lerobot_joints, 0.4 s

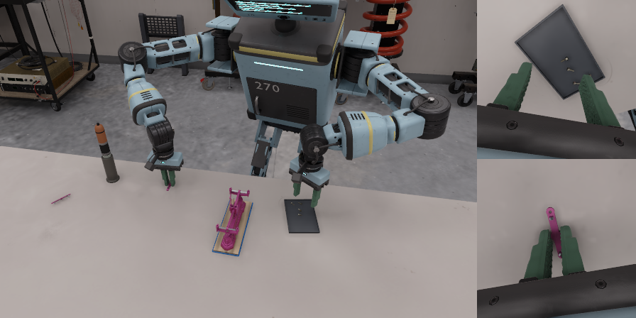R joints 118 51 -121 104 -95 60 41, 471 -284 13, -1 4 -100, 23 -97 -4, 12. L joints 115 45 -101 113 84 -79 -137, 459 200 102, 0 0 -100, -42 -91 0, 58. Torso joints 409. Base. Camera 1295 331 861, -74 -31 -60, -39 92 0
{"right_j1.pos": 118.1, "right_j2.pos": 50.6, "right_j3.pos": -120.8, "right_j4.pos": 104.1, "right_j5.pos": -94.8, "right_j6.pos": 60.1, "right_j7.pos": 40.7, "right_grip.pos": 11, "left_j1.pos": 114.9, "left_j2.pos": 45.3, "left_j3.pos": -100.8, "left_j4.pos": 112.6, "left_j5.pos": 84.4, "left_j6.pos": -79.3, "left_j7.pos": -137.2, "left_grip.pos": 52, "t1.pos": 409.1, "forward.pos": 0.0, "left.pos": 0.0, "turn_left.pos": 0.0}

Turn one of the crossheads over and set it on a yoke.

{"right_j1.pos": 119.7, "right_j2.pos": 53.6, "right_j3.pos": -118.0, "right_j4.pos": 106.0, "right_j5.pos": -90.2, "right_j6.pos": 60.5, "right_j7.pos": 38.3, "right_grip.pos": 0, "left_j1.pos": 112.6, "left_j2.pos": 46.4, "left_j3.pos": -97.2, "left_j4.pos": 112.5, "left_j5.pos": 86.6, "left_j6.pos": -76.1, "left_j7.pos": -118.3, "left_grip.pos": 80, "t1.pos": 409.1, "forward.pos": 0.0, "left.pos": 0.2, "turn_left.pos": 0.0}
